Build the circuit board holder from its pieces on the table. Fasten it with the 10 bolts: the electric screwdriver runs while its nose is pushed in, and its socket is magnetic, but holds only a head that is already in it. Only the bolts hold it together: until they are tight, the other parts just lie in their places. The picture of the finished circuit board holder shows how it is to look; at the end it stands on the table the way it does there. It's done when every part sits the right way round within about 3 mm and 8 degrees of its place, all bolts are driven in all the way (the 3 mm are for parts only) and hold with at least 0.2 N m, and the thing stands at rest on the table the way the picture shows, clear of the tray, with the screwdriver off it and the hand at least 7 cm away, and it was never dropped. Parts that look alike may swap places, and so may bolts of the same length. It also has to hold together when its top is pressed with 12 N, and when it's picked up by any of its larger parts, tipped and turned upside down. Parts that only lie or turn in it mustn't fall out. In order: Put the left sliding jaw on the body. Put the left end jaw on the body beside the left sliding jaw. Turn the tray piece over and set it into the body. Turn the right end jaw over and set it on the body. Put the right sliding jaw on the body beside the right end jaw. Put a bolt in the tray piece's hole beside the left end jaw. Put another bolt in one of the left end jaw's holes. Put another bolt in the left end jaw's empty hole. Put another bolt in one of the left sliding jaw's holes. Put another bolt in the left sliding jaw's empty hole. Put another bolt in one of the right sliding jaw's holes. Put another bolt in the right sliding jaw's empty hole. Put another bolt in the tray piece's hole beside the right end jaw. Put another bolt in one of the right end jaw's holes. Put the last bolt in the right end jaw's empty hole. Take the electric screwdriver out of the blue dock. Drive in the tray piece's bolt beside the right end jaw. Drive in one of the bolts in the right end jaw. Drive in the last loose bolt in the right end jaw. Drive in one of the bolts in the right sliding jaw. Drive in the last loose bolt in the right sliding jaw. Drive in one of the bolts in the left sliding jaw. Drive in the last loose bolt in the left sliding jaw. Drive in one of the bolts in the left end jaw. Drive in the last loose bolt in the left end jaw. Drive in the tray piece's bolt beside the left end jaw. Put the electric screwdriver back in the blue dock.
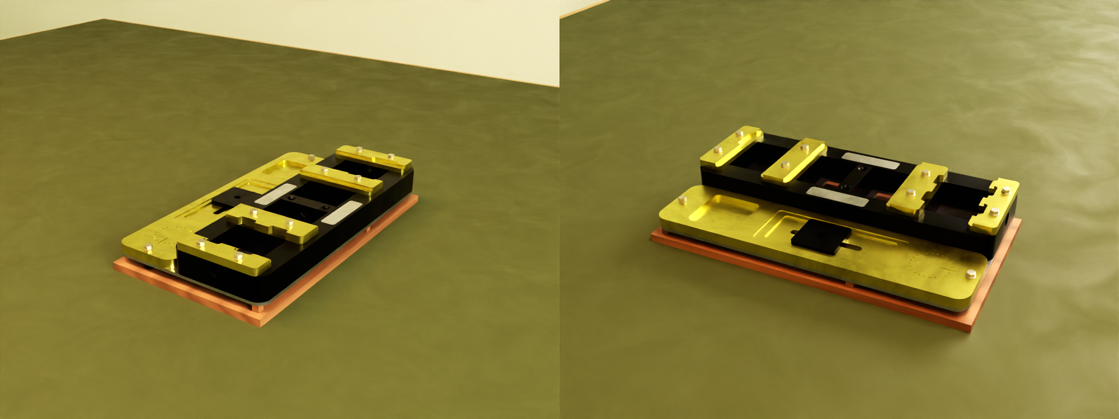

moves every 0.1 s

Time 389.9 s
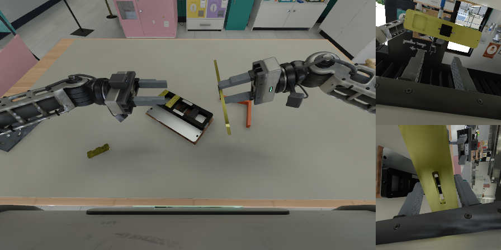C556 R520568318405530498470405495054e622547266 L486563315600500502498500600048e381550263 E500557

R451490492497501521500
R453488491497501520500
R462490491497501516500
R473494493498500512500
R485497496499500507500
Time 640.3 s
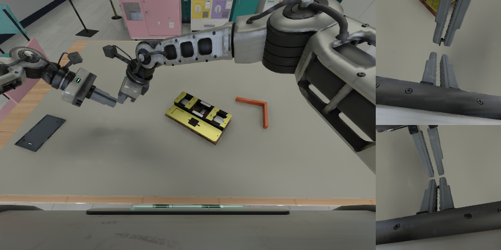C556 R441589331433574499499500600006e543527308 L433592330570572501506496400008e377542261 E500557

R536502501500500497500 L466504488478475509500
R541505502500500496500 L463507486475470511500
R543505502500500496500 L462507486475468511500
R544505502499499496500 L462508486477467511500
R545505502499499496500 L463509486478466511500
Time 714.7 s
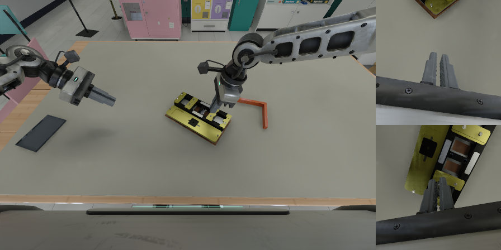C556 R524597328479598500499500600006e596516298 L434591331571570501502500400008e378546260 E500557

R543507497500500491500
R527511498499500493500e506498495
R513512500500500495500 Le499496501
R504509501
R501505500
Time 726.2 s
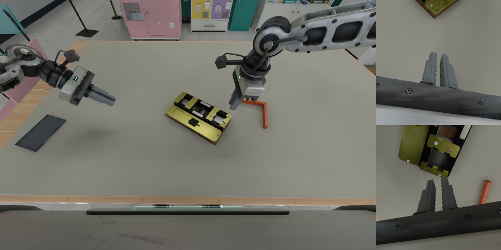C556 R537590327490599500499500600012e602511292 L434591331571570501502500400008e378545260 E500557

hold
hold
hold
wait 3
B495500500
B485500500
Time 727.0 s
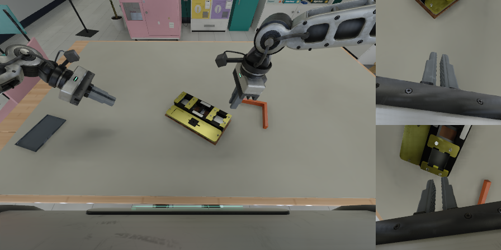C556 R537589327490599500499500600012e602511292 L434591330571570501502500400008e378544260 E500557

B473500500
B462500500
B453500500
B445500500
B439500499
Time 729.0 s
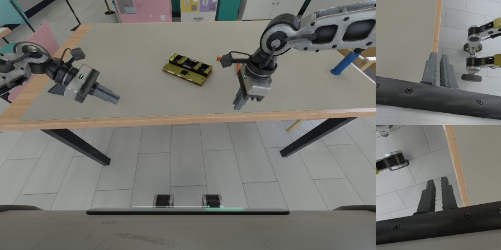C556 R542589325490599500503500600012e605510289 L438591333571571499498500400008e380546265 E500557

R519500491500505500500 L522500511500505500500 B503500439
R517500492500505500500 L519500509500505500500 B505500432
R514500493500504500500 L516500507500504500500 B505499427
R511500495500503500500 L512500506500503500500 B505499425
R507500496500502500500 L509500503 B505500425
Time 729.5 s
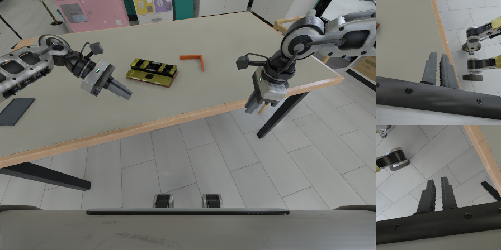C556 R550588322490599501511500599012e612511282 L448590338571570492489500401008e386549274 E500557

B505500427
R498500501 L498500500 B504500432
R496500503500499500500 L494500498500499500500 B504500440
R491500504500497500500 L489500495500497500500 B503500450
R487500506500496500500 L485500493500496500500 B503500461
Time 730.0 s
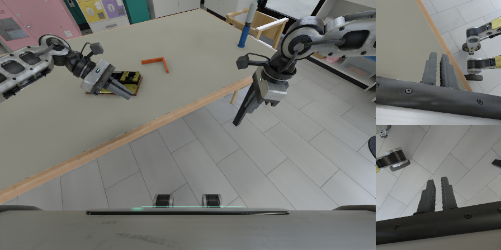C556 R549589322489599501510500599012e611511283 L446590337571571493491500400008e385549272 E500557

R484500507500495500500 L482500491500495500500 B502500473
R481500509500495500500 L479500490500495500500 B501500487
R480500508500495500500 L477500488500495500500
R482499507500495500500 L480500489500495500500
R488499505500496500500 L488500493500496500500
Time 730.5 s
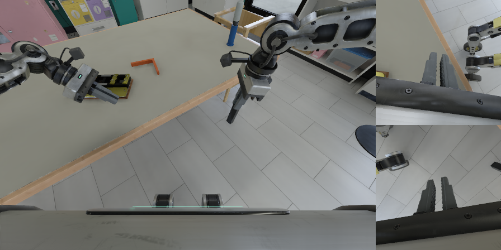C556 R539588326489599500501500600012e603510291 L436590332571571500500500400008e379545262 E500557

R494500502 L495500497
hold
L499500499
R499500500 L498500499
hold
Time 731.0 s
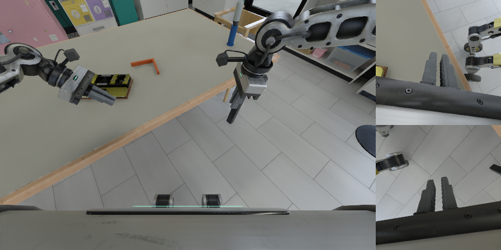C556 R537588327489599500499500600012e602510292 L434590331571571501502500400008e378545260 E500557

hold
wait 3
B503500500
B513500502
R499500501 L499500500 B527500504
R497501503500499500500 L497501500500499500500 B541500506
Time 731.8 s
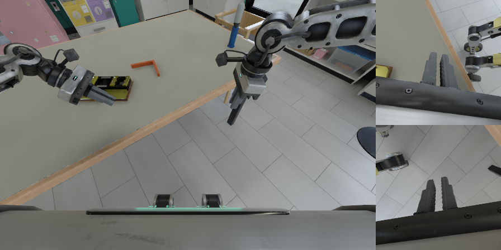C556 R537588327489599500499500600012e602510292 L434590331571571501502500400008e378545261 E500557

R497501503 L497501499 B552500507
R497501502 L497501499 B558501508
B560501508
R499500500 L499500500 B557500507
B550500507
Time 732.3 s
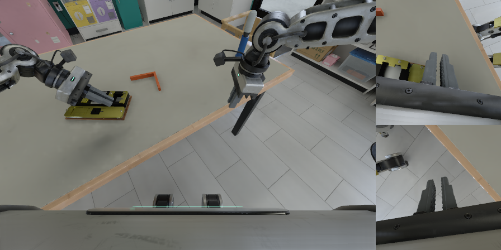C556 R536589327489599500499500600012e601510292 L433590330571571502503500400008e377544259 E500557

R501499499 L501499500 B538500505
R501499498 L501500500 B524500504
R502499498 L502499500 B510500502
B503500506
R497500500500499500500 L497499497500499500500 B503500516
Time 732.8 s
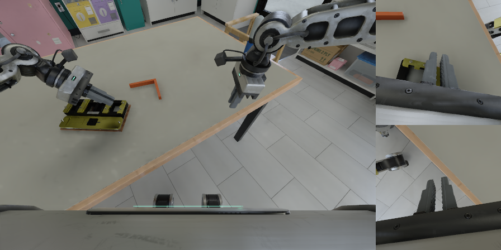C556 R537588327489599500498500600012e601510292 L433590330571571502502500400008e377544259 E500557

R490500503500498500500 L489501494500497500500 B508500529
R483500506500496500500 L483501491500496500500 B512501540
R481500506500495500500 L482500488500495500500 B516501550
R482500505500495500500 L483500487500495500500 B519501559
R485500505500496500500 L485500489500496499500 B521501567
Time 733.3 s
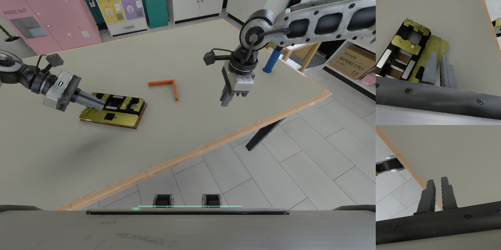C556 R529588329489599499491500600012e595511297 L426590325570571507510500401008e374540251 E500557

R487500504500496500500 L487500490500497499500 B522501572
R488500503500497500500 L489500492500497500500 B522501576
R491500502500498500500 L491500493 B523502578
R494500501500498500500 L494500496500498500500 B523502578
B523502576
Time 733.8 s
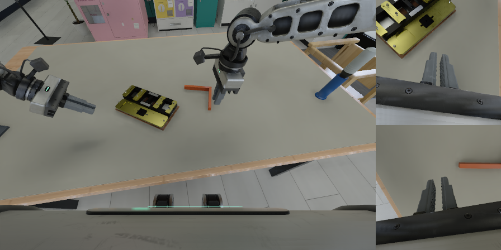C556 R523588331489599498486501599012e590511300 L420590321570571511515500401008e372536245 E500557

R501500499 L501500500 B521501572
R504500499500501500500 L504500502499502500500 B520501566
R507500498500502500500 L507500505 B518501559
R510500498501503500500 L510500508500503500500 B515501551
R513500497501504500500 L512500509500504500500 B512501541
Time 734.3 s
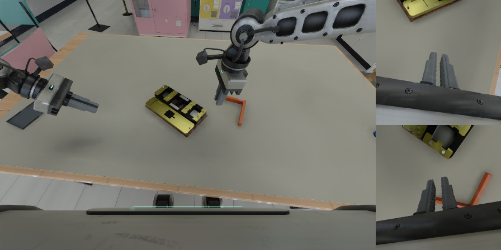C556 R526588330490599498488500599012e592511298 L423590323570571509513500401008e373538248 E500557

R515500495500504500500 L515500510500504500500 B508500529
R518500495500505500500 L517500512500504500500 B505500517
R520500494500505500500 L519499513500505500500
R518499494500505500500 L518499512500505500500
R513500495500504500500 L514500509500504501500
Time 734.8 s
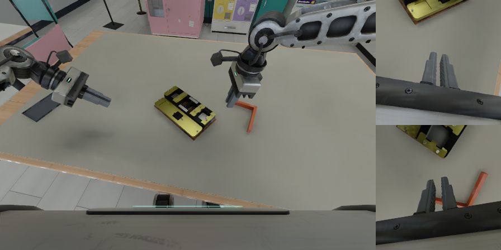C556 R535588327489599499497500600012e600511293 L432590329571570502504499400008e377544258 E500557

R508500498 L508500504
R503500499500501500500 L503501502500501500500
R501500500 L501500501
hold
hold
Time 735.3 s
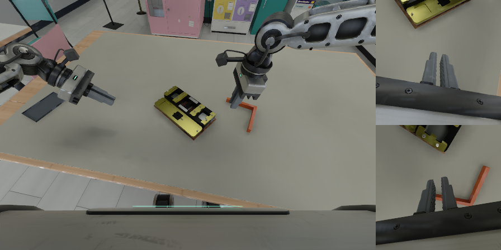C556 R537588327489599500499500600012e602511292 L434590331571571501502499400008e378545260 E500557

hold
hold
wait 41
R503500499500498500540
R513499496501491499540
R525498491502482498537
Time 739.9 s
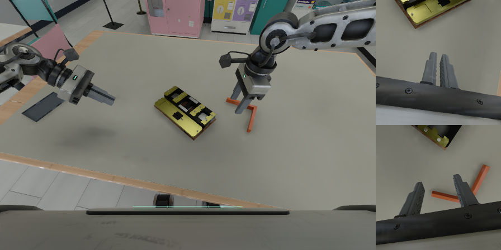C556 R541588326490600500490499600066e604511290 L434590331571571501502499400008e378545260 E500557

R537497486503473497500
R544496483504467496500
R548496481504464496500
R549496481503463496500
R550497482502463495500
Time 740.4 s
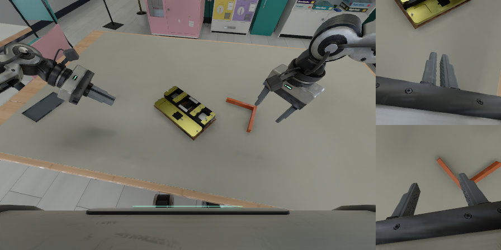C556 R566586317496600503433495574070e620515272 L434590331571571501502499400008e378545260 E500557

R551497483501463495500
R551498483501463495500
R551498484501463495500
R550498484500463494500
R550498484500463494500
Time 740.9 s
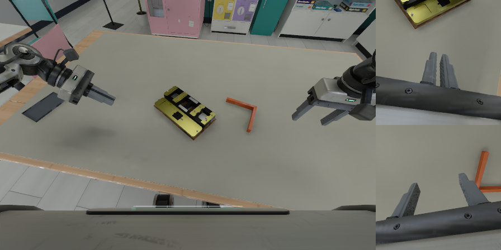C556 R593585308503600504401502515070e630525248 L434590331571571501502499400008e378545260 E500557

R550497484500463494500
R551496484499463494500e500523462
R551495484498463494500
R551496483498463494500
R551496482497463493500
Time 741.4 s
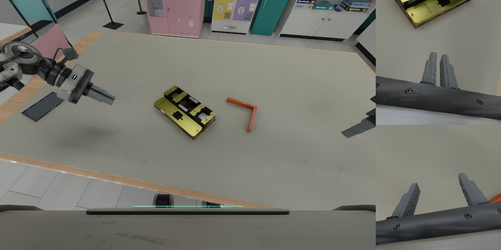C556 R620582300509599507415511449070e630536227 L434590331571571501502499400008e378545260 E500557

R550496482497463493500e494515477
R549497483496463493500
R548498482496463493500
R549498482495463493500e495506485
R549498484495462493500
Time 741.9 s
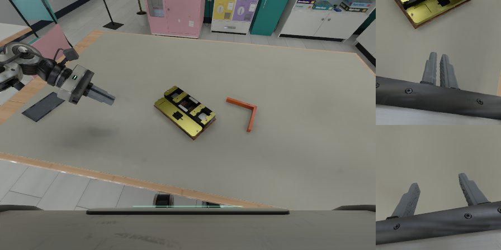C556 R647581291516598508468513406070e627542217 L434590331571571501502499400008e378545260 E500557

R548497486494460492500
R548496488493460492500e500497497
R547497496494464493500
R545499504495470493500
R535500508495477494500
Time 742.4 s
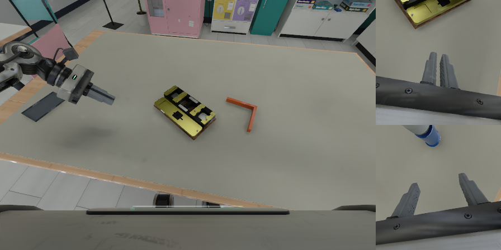C556 R672580288522597511531503405070e628539217 L434590331571571501502499400008e378545260 E500557

R523499509496484496500
R511499506498492498500
R503500502500497499500
hold
hold
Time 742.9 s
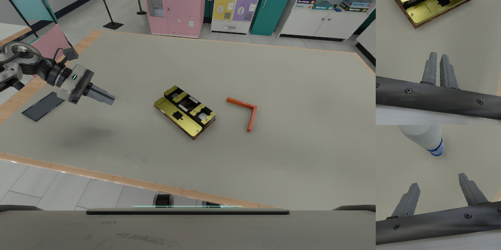C556 R676580290523597511542500409070e629536221 L434590331571571501502499400008e378545260 E500557

hold
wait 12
R501500501
R507499503
R515499506
R522499508
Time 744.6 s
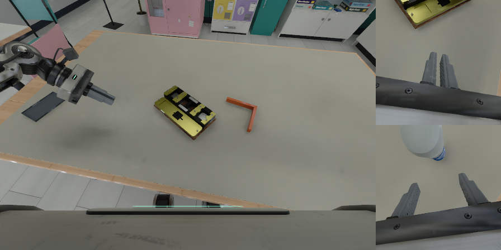C556 R680579292523597511542500409070e630535223 L434590331571571501502499400008e378545260 E500557

R524500509
R522500508
R519500507
R516500507
R516501507
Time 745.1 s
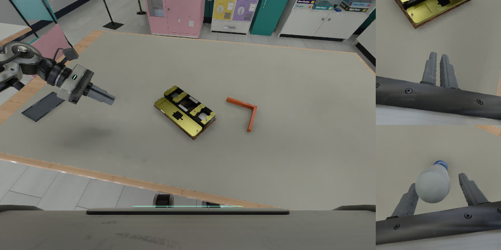C556 R691580296523597511542500409070e631530234 L434590331571571501502499400008e378545260 E500557

R515501506
R513500505
R508500503
hold
hold
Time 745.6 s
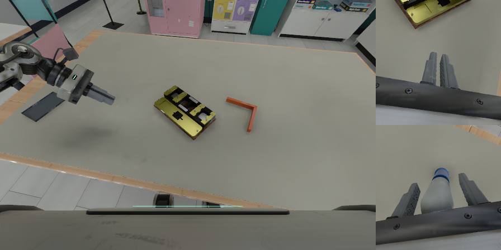C556 R695580298523597511542500409070e631528242 L434590331571571501502499400008e378545260 E500557

R500500500500500500460
R500500500500500500460
R500500500500500500473
hold
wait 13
R500496500
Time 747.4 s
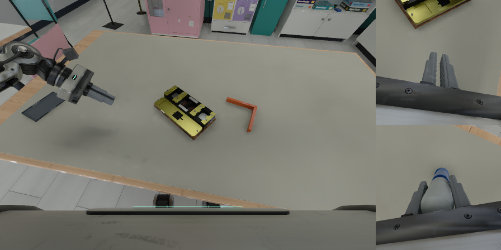C556 R695580298523597511542500409037e631528242 L434590331571571501502499400008e378545260 E500557

R500486500
R499475501
R498469502
R499469501
R500470500
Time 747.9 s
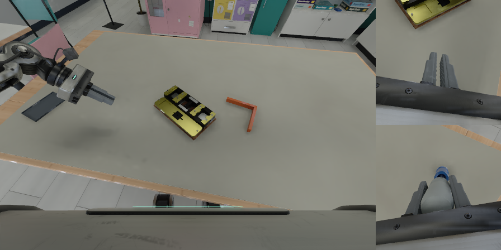C556 R695567298523597511542500409037e630526243 L434590331571571501502499400008e378545260 E500557

R500470500
R500470500
R499471500e499488506
R497471500
R490475501499498500500
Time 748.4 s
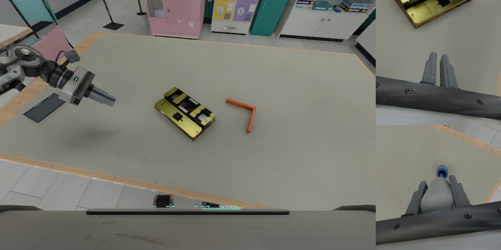C556 R695554298523597511542500409037e630523247 L434591331571571501502500400008e378546260 E500557

R474484504499494500500
R460493505499490501500
R452500504498488502500e502520477
R449504505498487502500
R448506506498487502500e500518484
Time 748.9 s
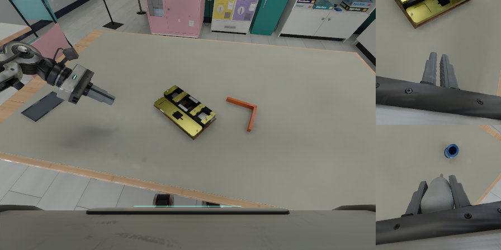C556 R674549300520597512557498418037e631527237 L434590331571571501502499400008e378545260 E500557

R448508506499487502500 Le500498500
R449510505499487502500e499513489
R448510505499487502500 Le501497500
R448510505498487502500e499510495
R447508506499487502500 Le501496500
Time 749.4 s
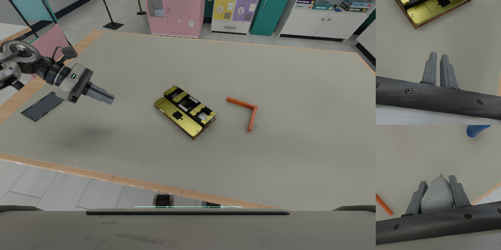C556 R644554303515598514576498436037e631531231 L434589331571571501502499400008e378544260 E500557

R448510506499487502500e499507501
R448508507499486502500
R448510507499486502500
R448508507499487502500
R448508507499487502500
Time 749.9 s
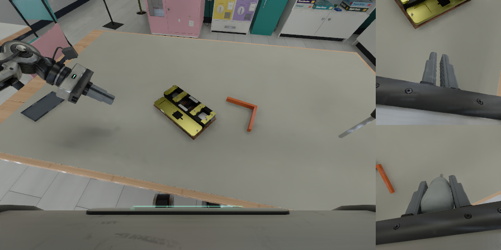C556 R617559306509598516590498456037e631532232 L434589331571571501502499400008e378545260 E500557

R447507507500486502500
R447506507500486502500
R446505506500487502500
R446504505500487502500e499480524
R446503505500487501500
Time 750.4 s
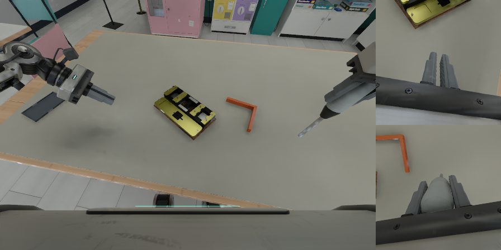C556 R589564309504598517598500480037e631527242 L434590331571571501502499400008e378546260 E500557

R446502505500487501500e494475532
R446502506500487501500
R447499506501487501500
R447500506501487502500e483474538
R447500506501486502500
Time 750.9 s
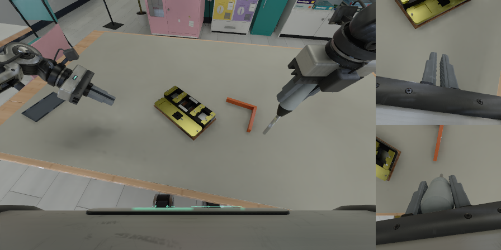C556 R561564311498598519600501504037e624512261 L434590331571571501502499400008e378545260 E500557

R447499507501486501500
R447498507501487501500
R447498507501487501500e467479539
R447499507502487501500
R448499507502487501500
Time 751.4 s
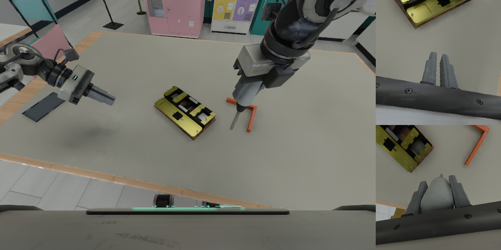C556 R533564314493598520596501528037e608502282 L434590331571571501502499400008e378545260 E500557

R448499507502487502500e461490531
R450501507502488502500
R457508505502488501500
R467514503502489500500
R480517501501492501500
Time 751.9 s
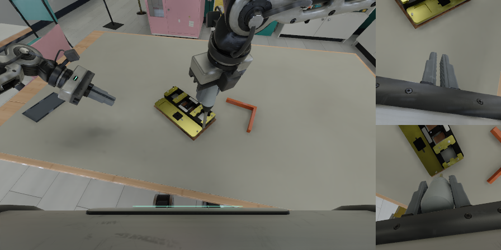C556 R511569316488597522588500548037e589500296 L434591331571571501502499400008e378546260 E500557

R491515500501495501500
R497508500
R499502500
hold
hold
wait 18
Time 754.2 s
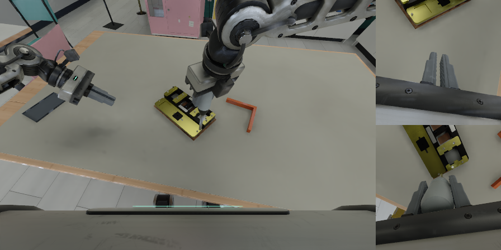C556 R510573316487597522586501551037e587502298 L434591331571571501502499400008e378546260 E500557

R496501499
R492503498e490498503
R493505498
R497505500
R499505500
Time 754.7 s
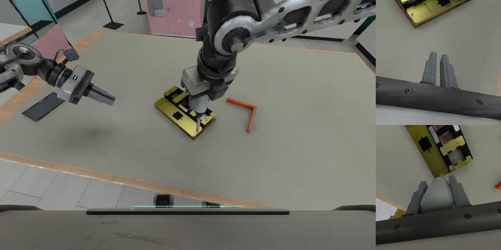C556 R507575316487597522586500551037e584502299 L434590331571571501502499400008e378545260 E500557

R500504501
R500505500
R500507500
hold
hold
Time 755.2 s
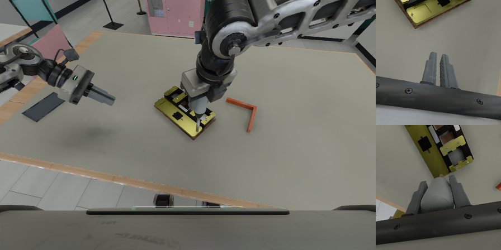C556 R507576316487597522586500551037e584503300 L434590331571571501502500400008e378545260 E500557

hold
hold
hold
hold
R500504500
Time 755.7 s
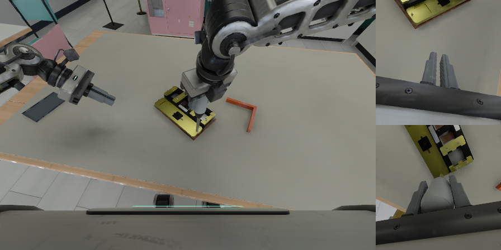C556 R507576316487597522586500551037e584503300 L434590331571571501502499400008e378545260 E500557

R500505500
R500506500
R501506500
R501506500
hold
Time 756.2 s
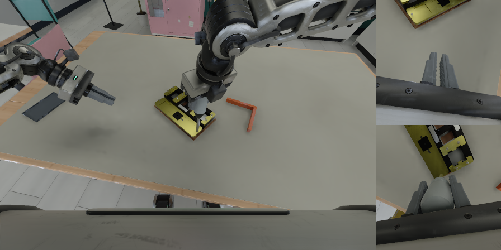C556 R507576316487597522586500551037e584503300 L434590331571571501502500400008e378545261 E500557

R500506500
hold
hold
hold
R500506500
